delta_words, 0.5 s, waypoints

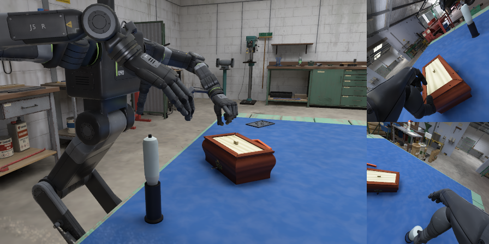R -45 123 618, 6 97 25, 98 0 -20, 96, tips 15 -12 123, 21 106 124, 4 107 125, -13 107 121, -28 104 102. L 162 272 1045, 13 95 -30, -33 33 89, 16, tips 17 -25 107, 17 -69 107, 6 -43 74, -10 -40 66, -22 -39 59. Base. Camera 401, 0 24 97, 100 1 0

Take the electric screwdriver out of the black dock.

R right 0t500501501i500500500m500500500r500500500l500500500 L right 9 up 69 away 27 tipaway 8 ccw 5 tipleft 6 open 1t500500500i500500500m500500500r500500500l500500500 B500500500
